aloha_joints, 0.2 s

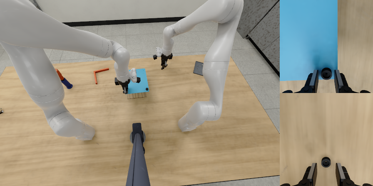R joints -5 47 -21 92 22 46 65, 564 -261 49, 0 0 -100, 100 0 0, 31. L joints 46 21 -4 116 2 43 39, 295 54 142, 0 0 -100, -100 0 0, 26. Camera -96 -5 807, 47 -4 -88, -8 -100 0
[0.810, 0.360, -0.062, 2.029, 0.027, 0.752, 0.680, 0.30, -0.091, 0.817, -0.372, 1.603, 0.379, 0.795, 1.126, 0.36]

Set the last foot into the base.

[0.810, 0.359, -0.062, 2.029, 0.027, 0.752, 0.680, 0.30, -0.088, 0.833, -0.364, 1.613, 0.387, 0.768, 1.120, 0.36]
